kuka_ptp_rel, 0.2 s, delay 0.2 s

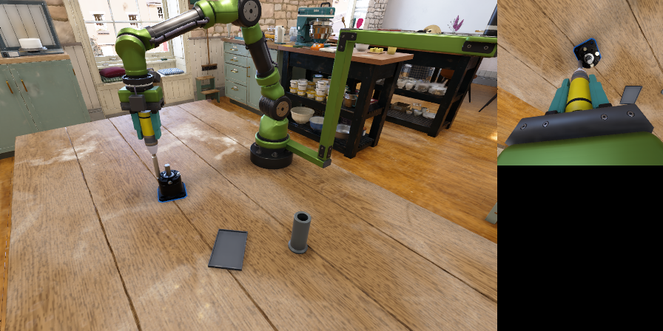R joints 5 20 1 89 -25 85 -86, 432 -37 210, 1 0 -100, -83 55 -1, 34. Camera 601 621 494, -53 -67 -52, -79 61 1

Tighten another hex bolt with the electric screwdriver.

PTP_REL {A1 -0.07, A2 0.05, A3 0.03, A4 0.22, A5 0.11, A6 -0.34, A7 0.23}
GRIP(0.3)
